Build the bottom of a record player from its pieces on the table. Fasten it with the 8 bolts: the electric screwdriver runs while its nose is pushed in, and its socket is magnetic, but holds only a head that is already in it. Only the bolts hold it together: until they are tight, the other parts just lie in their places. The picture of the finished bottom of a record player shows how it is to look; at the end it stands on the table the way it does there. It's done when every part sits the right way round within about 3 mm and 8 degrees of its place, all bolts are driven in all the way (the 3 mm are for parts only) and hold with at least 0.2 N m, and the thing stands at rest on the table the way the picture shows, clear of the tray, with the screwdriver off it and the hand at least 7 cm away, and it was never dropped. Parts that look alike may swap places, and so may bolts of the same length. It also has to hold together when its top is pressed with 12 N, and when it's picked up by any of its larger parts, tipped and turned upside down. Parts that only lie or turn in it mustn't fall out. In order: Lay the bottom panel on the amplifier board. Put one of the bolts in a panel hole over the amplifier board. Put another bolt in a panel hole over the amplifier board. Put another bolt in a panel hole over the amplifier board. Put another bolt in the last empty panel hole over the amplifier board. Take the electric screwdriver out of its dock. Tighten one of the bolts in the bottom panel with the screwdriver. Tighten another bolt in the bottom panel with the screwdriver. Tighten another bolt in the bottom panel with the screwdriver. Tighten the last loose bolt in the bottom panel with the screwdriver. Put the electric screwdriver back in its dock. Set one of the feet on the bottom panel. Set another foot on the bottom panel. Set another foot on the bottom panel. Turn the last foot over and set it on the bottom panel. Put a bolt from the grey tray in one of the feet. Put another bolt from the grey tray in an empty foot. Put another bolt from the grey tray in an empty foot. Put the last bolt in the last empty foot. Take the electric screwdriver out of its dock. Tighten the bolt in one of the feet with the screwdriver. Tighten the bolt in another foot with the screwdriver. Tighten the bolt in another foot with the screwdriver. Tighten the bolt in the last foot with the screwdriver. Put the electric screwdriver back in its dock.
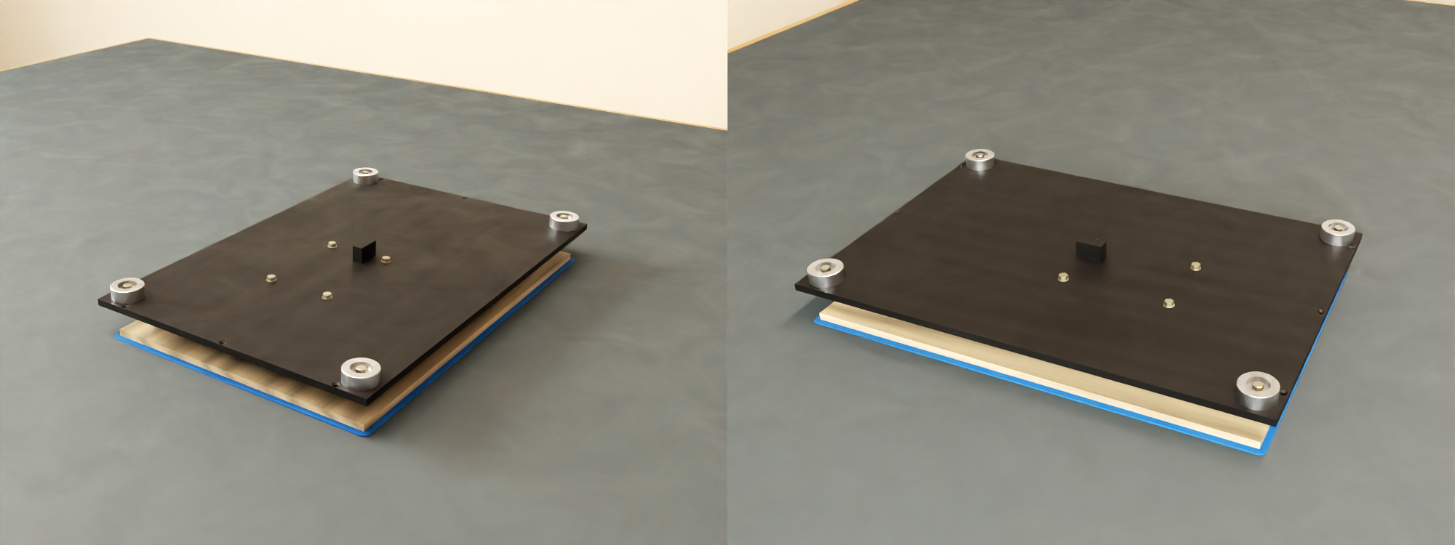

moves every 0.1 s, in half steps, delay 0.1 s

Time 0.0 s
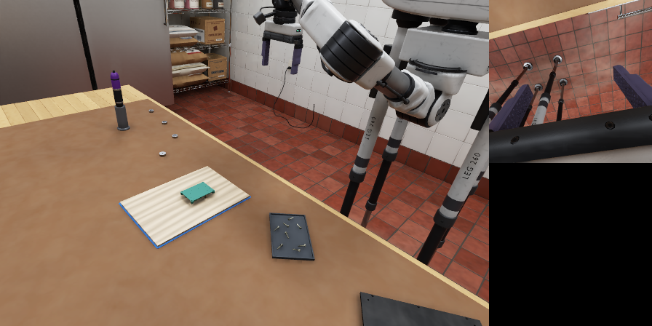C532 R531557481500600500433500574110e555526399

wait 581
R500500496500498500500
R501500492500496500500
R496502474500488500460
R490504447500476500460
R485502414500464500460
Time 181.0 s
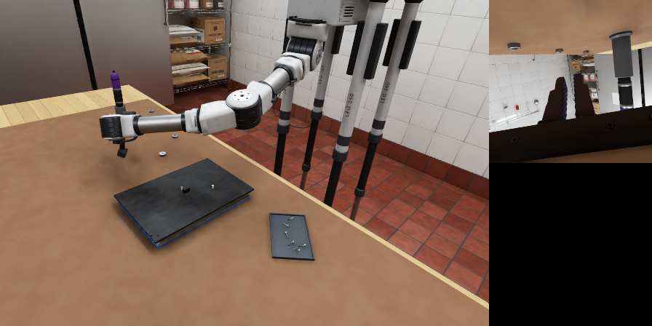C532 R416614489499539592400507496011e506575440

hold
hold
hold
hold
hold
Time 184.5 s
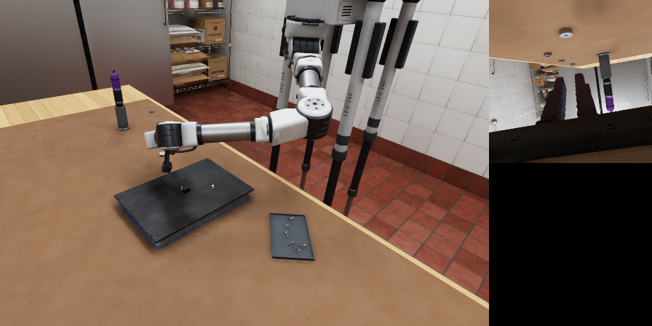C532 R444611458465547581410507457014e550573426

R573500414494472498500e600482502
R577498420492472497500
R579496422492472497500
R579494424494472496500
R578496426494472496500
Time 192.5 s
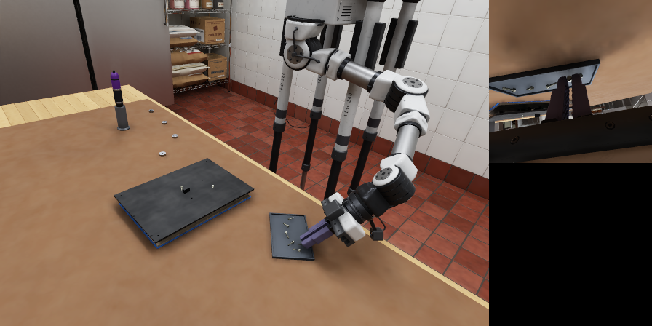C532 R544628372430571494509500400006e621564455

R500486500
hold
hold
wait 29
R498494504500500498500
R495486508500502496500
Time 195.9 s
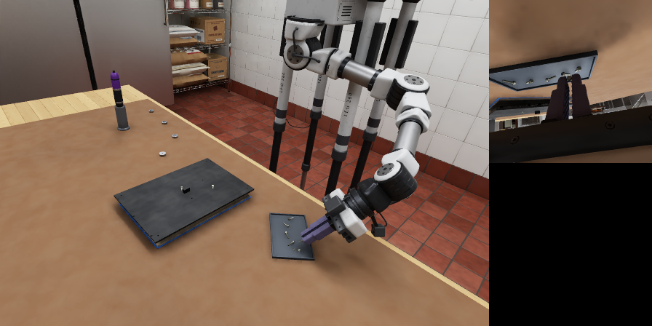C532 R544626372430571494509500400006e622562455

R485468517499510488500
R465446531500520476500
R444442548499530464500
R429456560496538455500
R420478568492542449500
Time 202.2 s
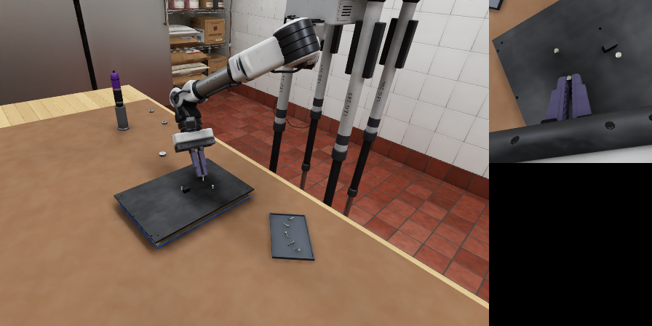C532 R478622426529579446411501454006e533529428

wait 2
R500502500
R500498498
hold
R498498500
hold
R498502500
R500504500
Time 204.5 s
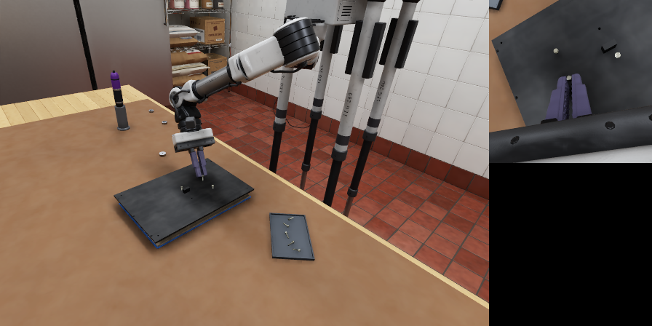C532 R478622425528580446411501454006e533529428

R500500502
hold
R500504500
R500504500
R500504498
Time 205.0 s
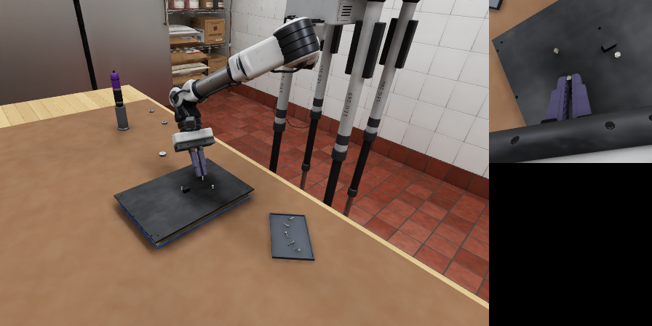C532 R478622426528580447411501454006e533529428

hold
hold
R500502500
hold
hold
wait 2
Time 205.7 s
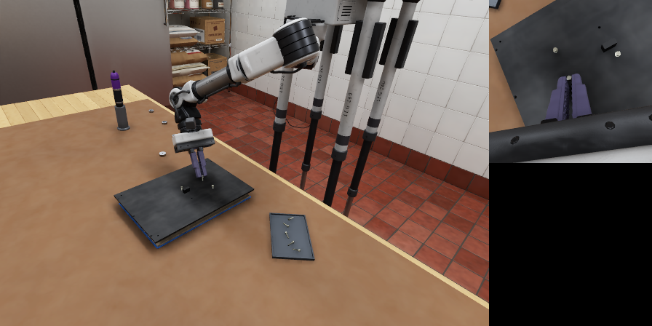C532 R478623426528580447411501454006e533529428

hold
R500498498
R500496498
R500492500
R500492500
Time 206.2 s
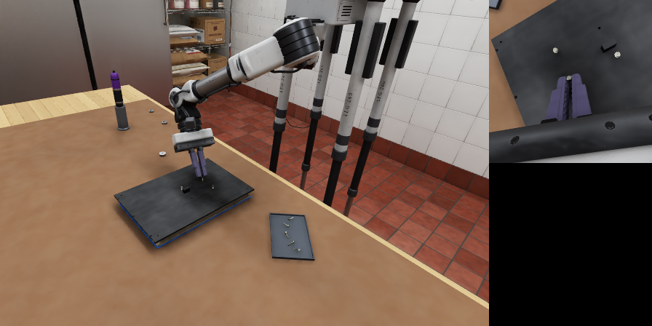C532 R478622425528580447411501454006e533529428

hold
hold
R500500500
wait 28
R500502500
R502504500
R502506498
R502506498
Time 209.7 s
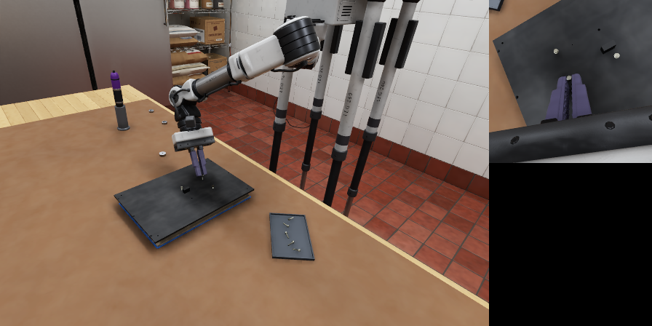C532 R478622425528580447411501454006e533528428

R500506498
R500506500
hold
hold
hold
hold
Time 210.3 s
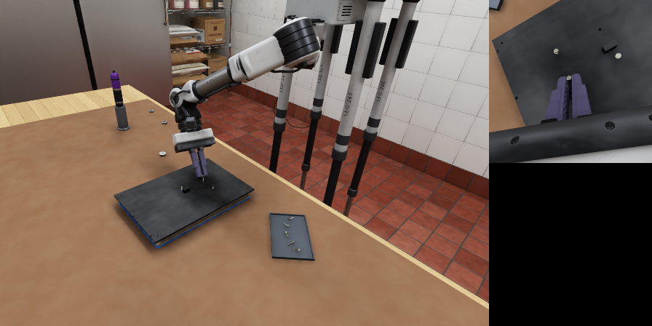C532 R478622425529579446411501454006e533529428

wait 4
R500504500
R500502500
R500500502
R500500504
hold
R500502502
R500504502
hold
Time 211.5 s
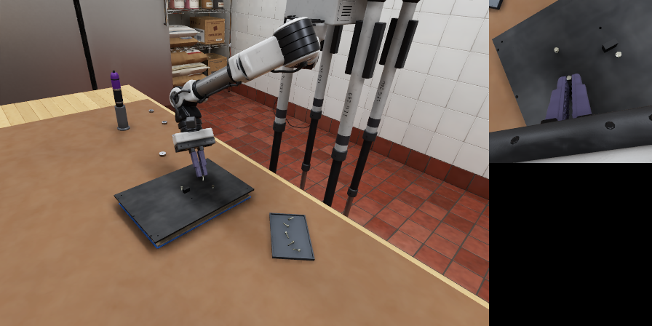C532 R478622426528579446411501454006e533529428

hold
hold
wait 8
R498500502
R498498500
R498498496
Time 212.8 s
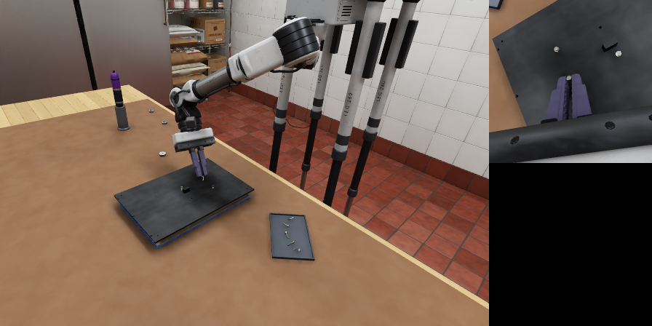C532 R478622426529579446411501454006e533529428

R499500494
R500502496
R500504500
R500504500
R498504500
hold
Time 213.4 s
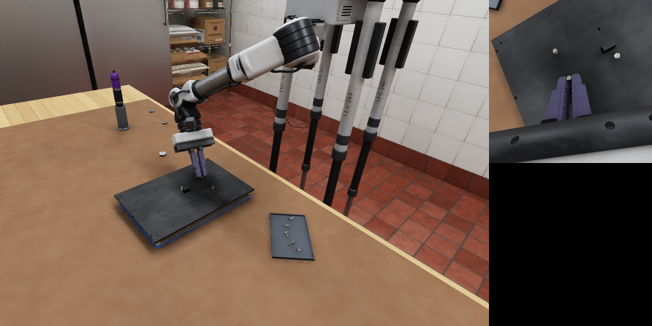C532 R478622425529579446411501454006e533529428

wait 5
R500504500502500502500
hold
hold
R500502500
R500500500
R500496500
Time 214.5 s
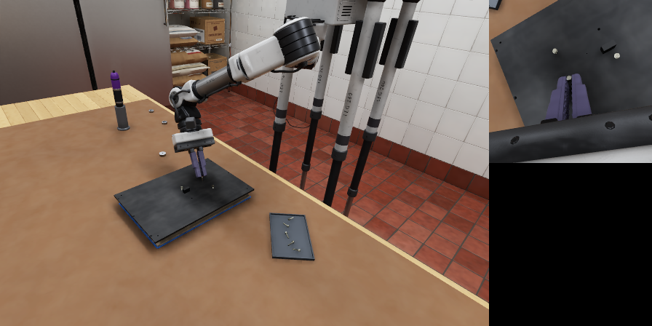C532 R478622425528580447411500454006e533529428

R500494500
R500494500
hold
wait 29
R500502502
R500506502
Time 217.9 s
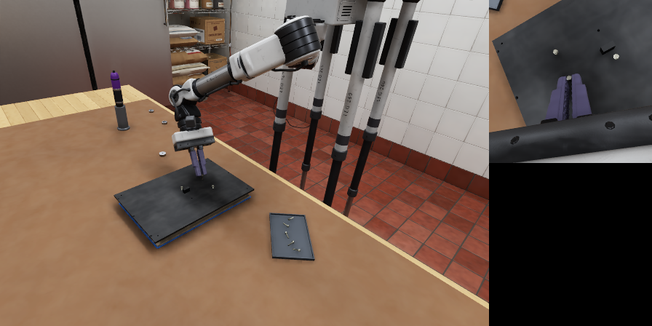C532 R478621425528580447411500454006e534528428

R498508502
R498508500
hold
hold
hold
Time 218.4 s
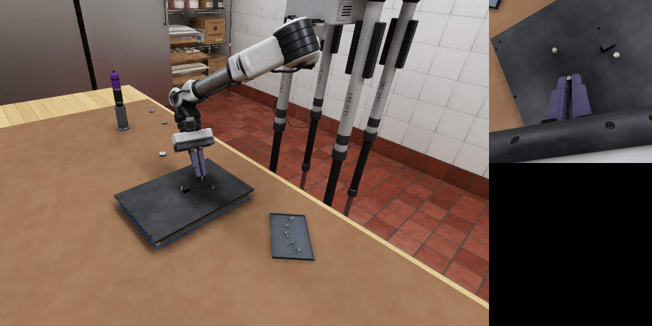C532 R478622425528580447411500454006e533529428

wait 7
R500502500
R502500500
hold
R502500502
R500502502
R500504500e500510498
R500504500
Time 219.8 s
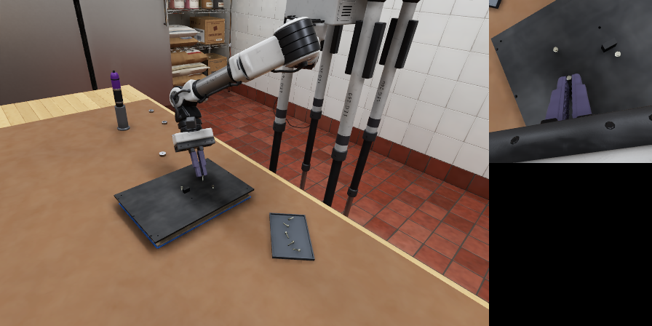C532 R478623426528580447411500454006e533529428

hold
hold
hold
hold
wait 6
R502502500
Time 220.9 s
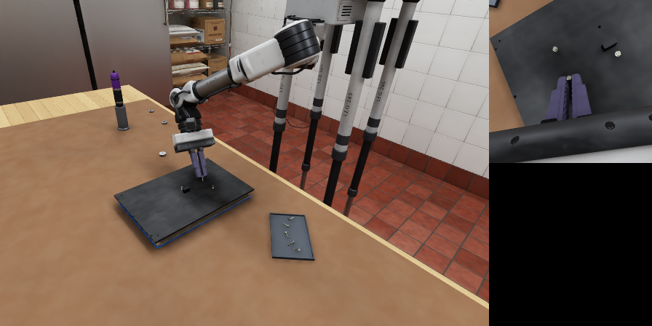C532 R478623426528580447411500454006e533530427

hold
R500502500500500500505
hold
hold
hold
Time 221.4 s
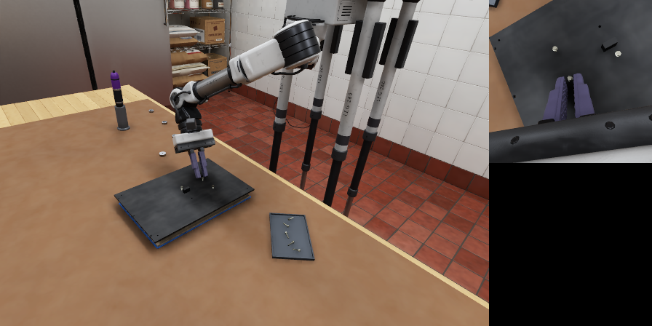C532 R478623426528580447411500454011e533530427

hold
hold
hold
hold
hold
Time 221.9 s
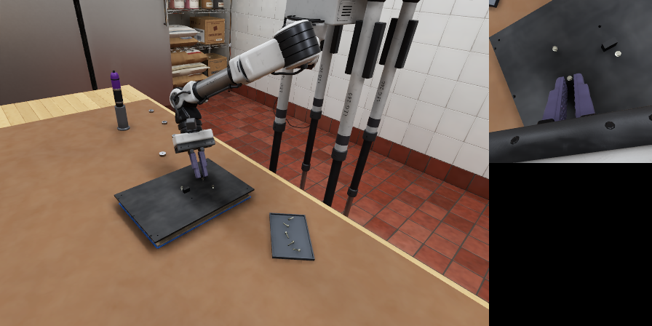C532 R478623426528580447411500454011e533530427

hold
hold
hold
hold
hold
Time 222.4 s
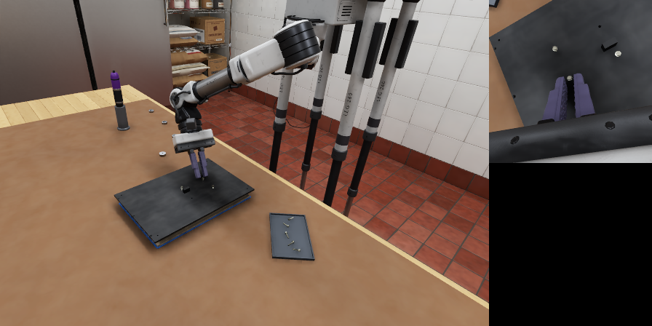C532 R478623426528580447411500454011e533530427

hold
hold
hold
hold
hold
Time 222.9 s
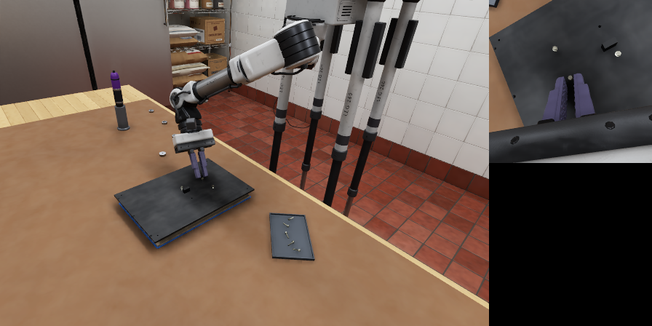C532 R478623426528580447411500454011e533530427

hold
hold
hold
hold
hold
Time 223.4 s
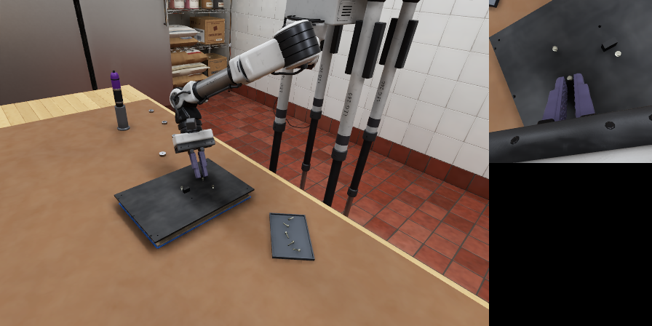C532 R478623426528580447411500454011e533530427

hold
hold
hold
hold
hold
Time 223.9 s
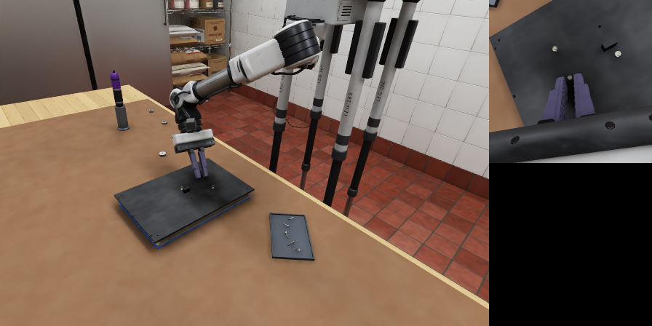C532 R478623426528580447411500454011e533530427

hold
hold
hold
hold
hold
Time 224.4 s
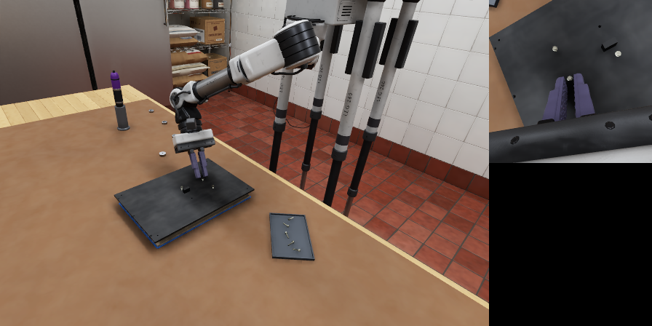C532 R478623426528580447411500454011e533530427

hold
hold
hold
hold
hold
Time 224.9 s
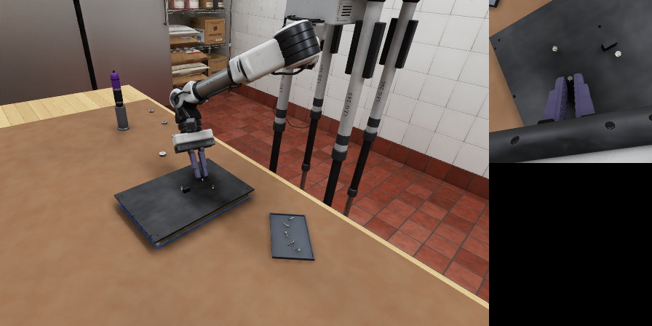C532 R478623426528580447411500454011e533530427

hold
hold
hold
hold
hold
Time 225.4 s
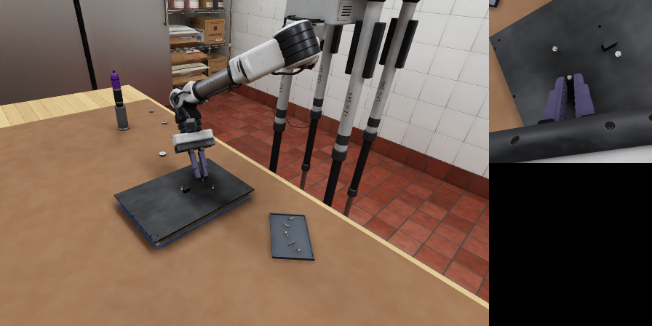C532 R478623426528580447411500454011e533530427

hold
hold
hold
hold
hold
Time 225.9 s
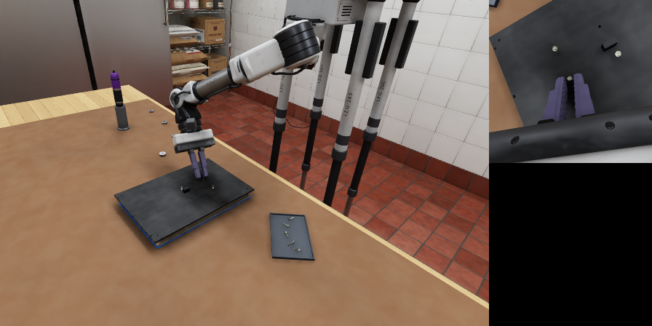C532 R478623426528580447411500454011e533530427

hold
hold
hold
hold
hold
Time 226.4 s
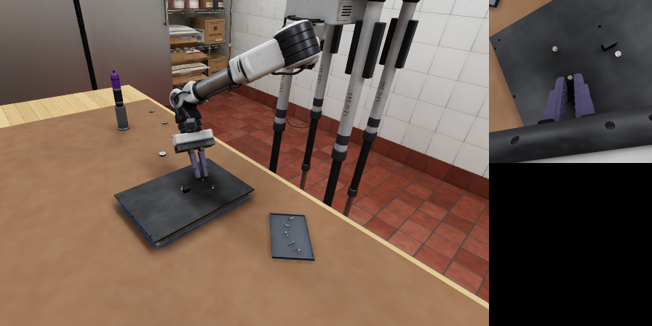C532 R478623426528580447411500454011e533530427

hold
hold
hold
hold
hold
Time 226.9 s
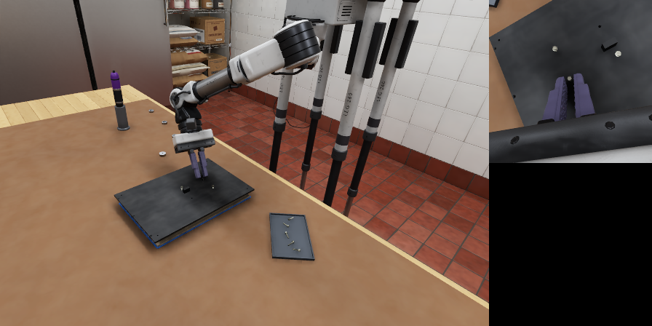C532 R478623426528580447411500454011e533530427

hold
hold
hold
hold
hold
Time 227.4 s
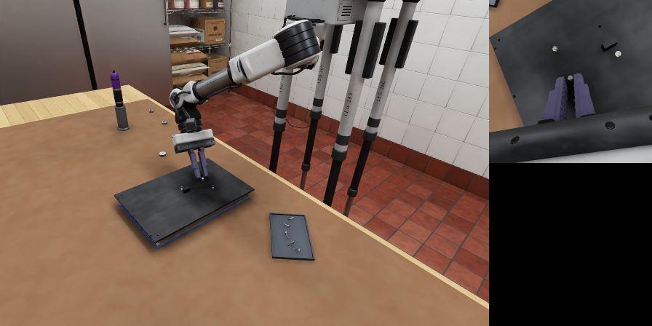C532 R478623426528580447411500454011e533530427

hold
hold
hold
hold
hold
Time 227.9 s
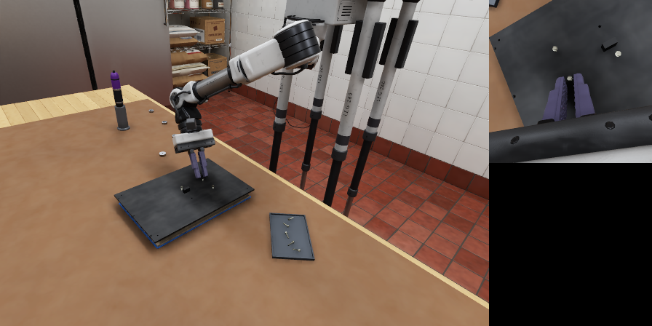C532 R478623426528580447411500454011e533530427

hold
hold
hold
hold
hold
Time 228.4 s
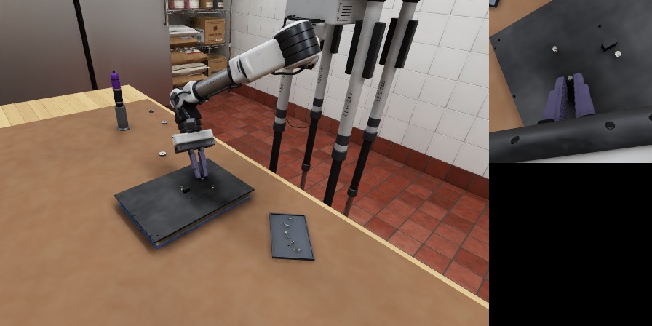C532 R478623426528580447411500454011e533530427

hold
hold
hold
hold
hold
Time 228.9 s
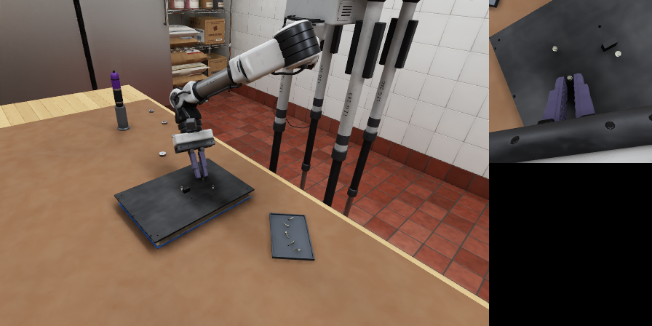C532 R478623426528580447411500454011e533530427

hold
hold
hold
hold
hold
